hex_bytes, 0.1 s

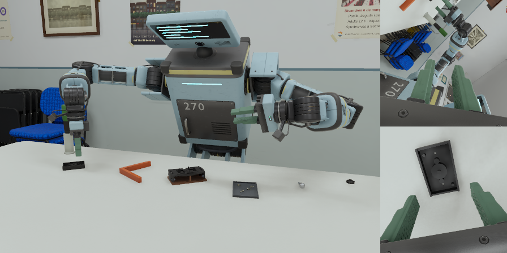R -432 330 1145, 0 100 0, -34 0 94, 70. L 144 163 948, -91 15 39, -32 -85 -41, 24. Base. Camera 397, 0 20 98, 100 0 0

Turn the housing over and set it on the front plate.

7EE7F485F8008008005D6800800800800800800C75800800800
